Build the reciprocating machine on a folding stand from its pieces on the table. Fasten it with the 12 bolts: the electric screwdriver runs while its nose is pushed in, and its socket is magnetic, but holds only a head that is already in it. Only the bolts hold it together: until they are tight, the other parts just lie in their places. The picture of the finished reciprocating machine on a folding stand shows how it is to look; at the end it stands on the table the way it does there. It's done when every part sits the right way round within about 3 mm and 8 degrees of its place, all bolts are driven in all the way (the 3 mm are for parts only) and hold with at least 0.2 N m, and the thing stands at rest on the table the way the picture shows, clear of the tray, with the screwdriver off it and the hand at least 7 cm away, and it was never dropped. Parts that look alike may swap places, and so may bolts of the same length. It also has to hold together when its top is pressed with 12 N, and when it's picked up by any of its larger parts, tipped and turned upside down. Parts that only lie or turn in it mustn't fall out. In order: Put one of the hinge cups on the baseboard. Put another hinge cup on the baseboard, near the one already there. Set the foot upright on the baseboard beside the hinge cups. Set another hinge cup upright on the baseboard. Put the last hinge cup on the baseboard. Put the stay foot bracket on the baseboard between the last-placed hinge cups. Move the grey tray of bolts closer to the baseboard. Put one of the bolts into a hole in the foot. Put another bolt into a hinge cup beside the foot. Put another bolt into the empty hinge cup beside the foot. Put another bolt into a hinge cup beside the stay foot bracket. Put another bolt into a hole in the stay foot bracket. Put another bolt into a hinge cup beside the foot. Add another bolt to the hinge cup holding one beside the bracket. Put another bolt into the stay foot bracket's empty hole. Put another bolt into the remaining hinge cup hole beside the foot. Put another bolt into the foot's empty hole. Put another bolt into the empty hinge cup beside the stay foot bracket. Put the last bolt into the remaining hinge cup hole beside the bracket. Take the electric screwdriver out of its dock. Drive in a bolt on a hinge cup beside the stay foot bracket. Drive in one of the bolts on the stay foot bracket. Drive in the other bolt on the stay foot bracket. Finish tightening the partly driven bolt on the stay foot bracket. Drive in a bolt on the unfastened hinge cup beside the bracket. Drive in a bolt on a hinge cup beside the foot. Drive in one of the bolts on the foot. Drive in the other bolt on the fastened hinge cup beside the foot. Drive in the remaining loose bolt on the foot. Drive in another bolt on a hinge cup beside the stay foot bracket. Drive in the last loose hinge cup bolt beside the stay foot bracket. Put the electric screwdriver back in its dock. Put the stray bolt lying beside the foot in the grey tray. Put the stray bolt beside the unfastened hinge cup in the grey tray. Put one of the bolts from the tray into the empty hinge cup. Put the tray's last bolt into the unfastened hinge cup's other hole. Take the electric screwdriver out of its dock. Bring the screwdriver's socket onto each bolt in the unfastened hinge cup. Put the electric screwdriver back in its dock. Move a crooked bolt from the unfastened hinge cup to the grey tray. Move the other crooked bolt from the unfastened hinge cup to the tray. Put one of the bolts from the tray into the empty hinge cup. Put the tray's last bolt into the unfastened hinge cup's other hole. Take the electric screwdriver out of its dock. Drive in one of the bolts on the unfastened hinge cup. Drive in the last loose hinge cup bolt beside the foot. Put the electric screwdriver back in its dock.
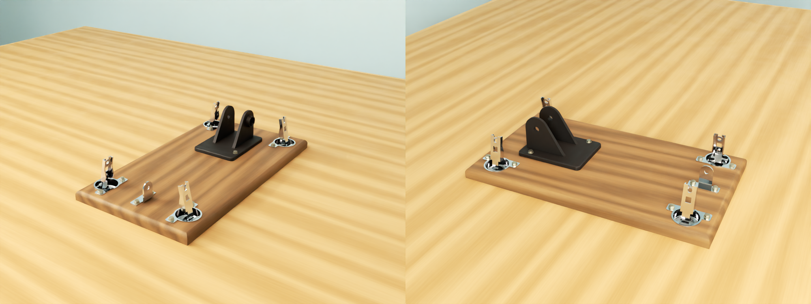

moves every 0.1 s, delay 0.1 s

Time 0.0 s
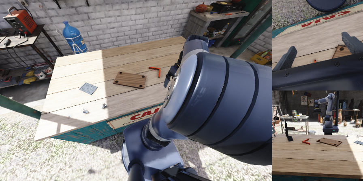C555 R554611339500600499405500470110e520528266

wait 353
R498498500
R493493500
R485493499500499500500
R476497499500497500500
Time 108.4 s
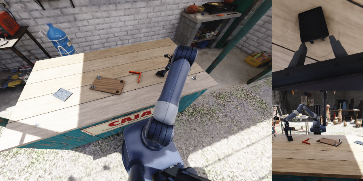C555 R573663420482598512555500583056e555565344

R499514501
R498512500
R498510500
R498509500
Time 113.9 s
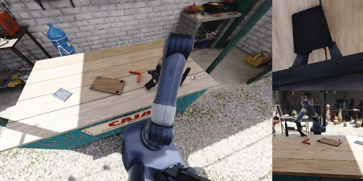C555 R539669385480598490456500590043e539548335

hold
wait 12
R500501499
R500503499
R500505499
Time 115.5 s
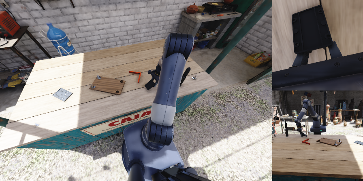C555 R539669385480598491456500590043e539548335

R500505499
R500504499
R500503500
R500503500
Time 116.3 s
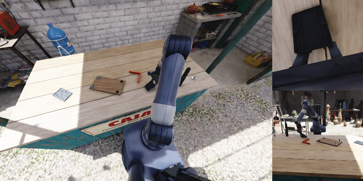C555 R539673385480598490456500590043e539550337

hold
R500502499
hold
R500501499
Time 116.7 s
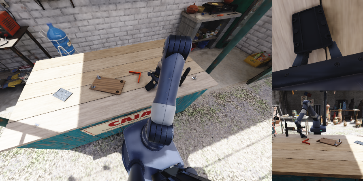C555 R539674385480598491456500590043e540551338

R500501500
R500501500
hold
hold
hold
R500499499
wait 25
R500500500500500500514
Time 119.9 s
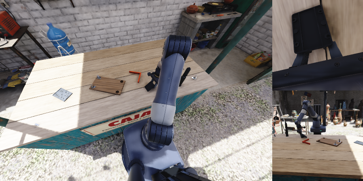C555 R539674385480598490456500590043e540551338

R500500500500500500509
hold
R500499499
hold
R500498499
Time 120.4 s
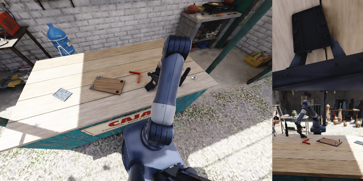C555 R539674385480598490456500590052e540551338

R500497500
R501494500
R501492500
R501490500
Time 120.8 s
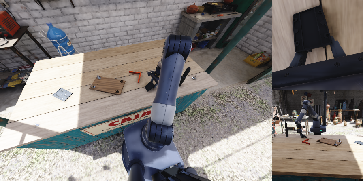C555 R539673385480598490456500590052e540551337

R502488500
R503485500
R502483500
R502481500
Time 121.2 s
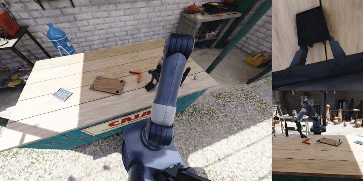C555 R540667386480598491456500590052e539548335

R502479500500499500500
R500478499498496499500
R498479498497492498500
R496486497495488498500
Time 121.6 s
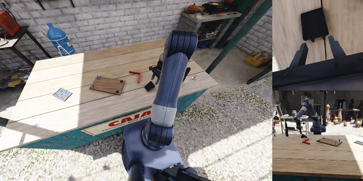C555 R540658386482598488452502588052e538544331

R495491497493485497500
R495496497492483496500
R496497498493483496525
R496497498493483497500
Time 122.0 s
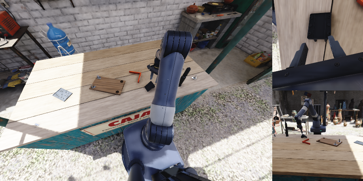C555 R538655385491596475433513574052e535545332

R496497497493483497500
R497498497493484496500
R496499497493483496500
R496499497493483496500
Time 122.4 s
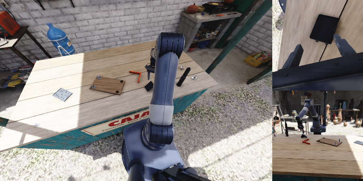C555 R537654384504593464418523553077e531548336

R496499497493483496500
R497499497493483496500
R497499497493483497500
R496499497493483497500
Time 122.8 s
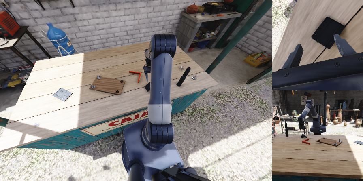C555 R535654383519588457409532527077e526551339

R497500497493484496500
R497500497493483496500
R497499497493483496500
R497499497493484496500
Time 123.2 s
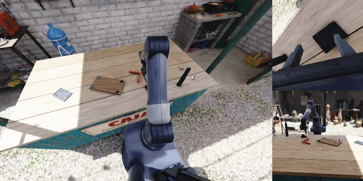C555 R533654381535582455408539499077e520553341

R497500498493484496500
R497500498493483497500
R497500497493483497500
R497500497493483496500
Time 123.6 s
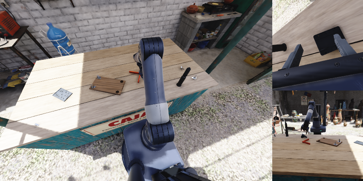C555 R532654381550575457414542472077e515555342

R497500498493483496500
R498500498493483496500
R498500497493483496500
R497500497493484497500
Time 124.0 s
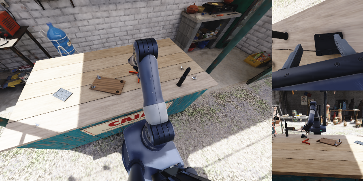C556 R529655381565567465428542445077e508556342

R497500498493484497500
R497501498494483496500
R498501497493483496500
R498500497493483497500
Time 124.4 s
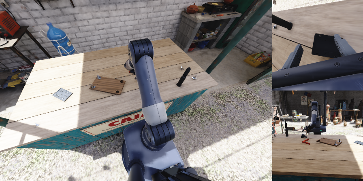C556 R528655381576560477447539425077e503556341

R498501498493483497500
R497501498493483496500
R497502498493483496500
R498501497494484497500
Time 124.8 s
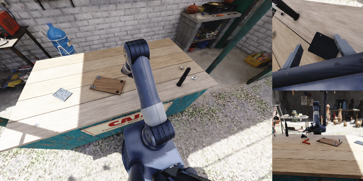C556 R526656380584554491470532410077e498556339

R498501497493484497500
R498502498493483496500
R498502498493483496500
R498502498493483497500
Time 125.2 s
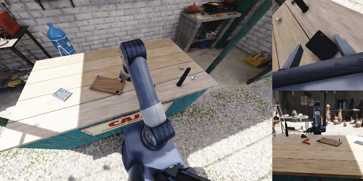C556 R525657379587549508496523403077e495555336

R498502498493483497500
R499502498493484497500
R499503498493484497500
R499504498494484497500
